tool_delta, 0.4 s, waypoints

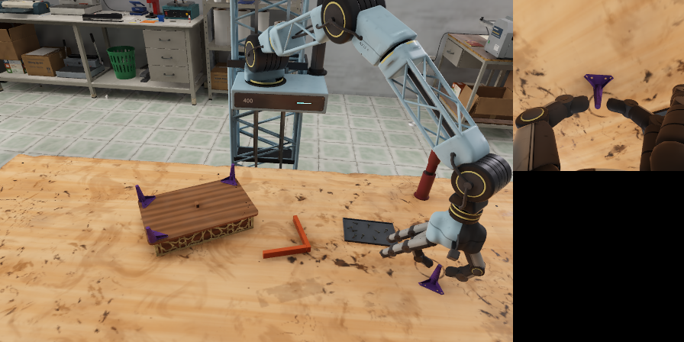R 456 662 562, 0 100 1, -84 0 54, 27, tips 0 -27 158, 30 123 158, 0 23 159, -30 123 159. Camera 702, 1 56 83, 100 -2 0

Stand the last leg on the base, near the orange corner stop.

R499500513500500500499t500501501i500502499m500501501r500502499
